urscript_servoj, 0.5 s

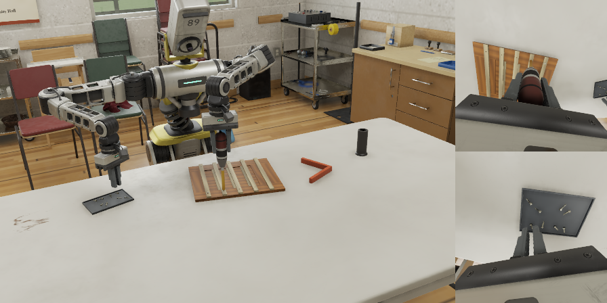R joints 80 90 -91 124 -96 81 2, 315 -372 47, 0 0 -100, 55 -83 0, 9. L joints 112 -2 -111 62 -60 82 43, 496 -43 174, 0 0 -100, -26 -97 0, 36. Torso joints 314. Base. Camera 1744 -518 734, -85 34 -39, 39 92 -5
servoj([1.3910, 1.5632, -1.5825, 2.1701, -1.6806, 1.4159, 0.0298]) # right
rq_move(233) # right
servoj([1.9509, -0.0417, -1.9417, 1.0758, -1.0468, 1.4312, 0.7465]) # left
rq_move(171) # left
set_torso([0.314])
set_base([0.000, 0.000, 0.0000])

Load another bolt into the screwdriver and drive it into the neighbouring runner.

servoj([1.9464, -0.0457, -1.9480, 1.0818, -1.0532, 1.4267, 0.7540]) # left
rq_move(255) # left
set_base([0.000, 0.000, -0.0001])
